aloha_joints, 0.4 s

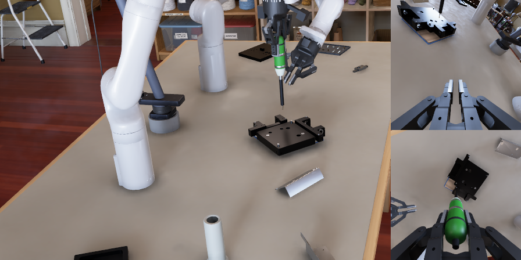R joints 44 26 -5 80 2 74 -64, 386 26 273, -1 0 -100, -26 -96 0, 31. L joints -55 68 -53 107 6 58 92, 358 267 76, -34 -75 -56, -91 12 39, 10. Camera 810 -1582 851, -36 82 -44, 93 35 -12
[-0.964, 1.184, -0.918, 1.873, 0.098, 1.015, 1.600, 0.12, 0.769, 0.447, -0.083, 1.396, 0.030, 1.299, -1.120, 0.36]

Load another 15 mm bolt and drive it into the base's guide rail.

[-0.972, 1.049, -0.757, 1.784, 0.033, 1.129, 1.336, 0.12, 0.709, 0.439, -0.033, 1.493, 0.013, 1.214, -1.178, 0.00]
